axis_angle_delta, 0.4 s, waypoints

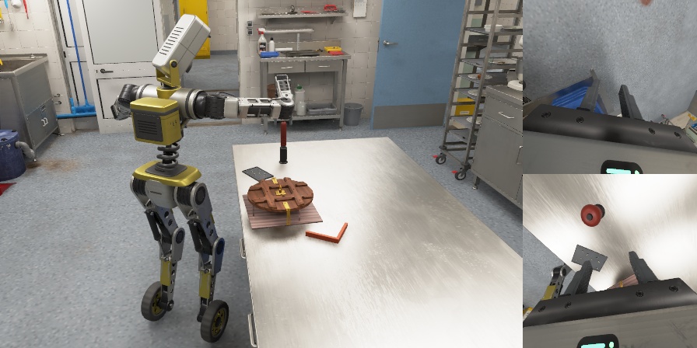R 509 -328 251, -4 -6 -100, 19 -98 5, 67. L 525 299 134, 34 1 -94, 94 1 34, 35. Base. Camera -1412 -1104 926, 82 39 -42, 42 -91 -1

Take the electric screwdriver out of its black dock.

right position: 3.7 1.0 1.3; rotation: 0.10 0.00 1.00 27.7
left position: 0.0 0.0 0.0
base: 0.0 0.0 0.0
